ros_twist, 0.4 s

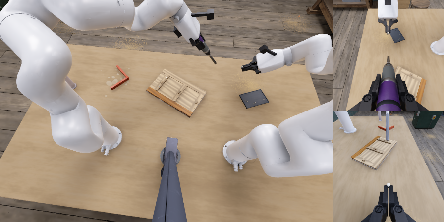R 472 -348 177, 0 82 -57, 100 0 0, 2. L 470 -75 311, 0 -66 -75, -100 0 0, 29. Camera -100 7 785, 41 5 -91, 12 -99 0

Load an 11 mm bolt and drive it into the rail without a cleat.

right_twist: {linear: {x: 0.000, y: 0.000, z: 0.000}, angular: {x: 0.00, y: 0.00, z: 0.00}}
right_gripper: {position: 0.000}
left_twist: {linear: {x: 0.001, y: -0.168, z: 0.034}, angular: {x: -0.10, y: -0.01, z: 0.00}}
left_gripper: {position: 0.000}
